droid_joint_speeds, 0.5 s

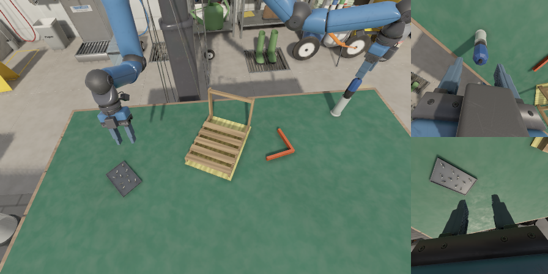R joints 14 4 118 5 -102 0, 497 -300 207, 34 0 -94, 20 98 8, 44. L joints 51 46 61 0 -107 -25, 458 683 254, 0 0 -100, 43 -90 0, 60. Torso joints 740. Base. Camera 986 -70 802, -57 8 -81, 23 97 -6

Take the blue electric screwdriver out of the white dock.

[0.00, 0.00, 0.00, 0.00, 0.00, 0.00, 0.53, 0.00, -0.06, -0.10, 0.00, 0.16, -0.21, 0.49, 0.000, 0.000, 0.000, 0.000]
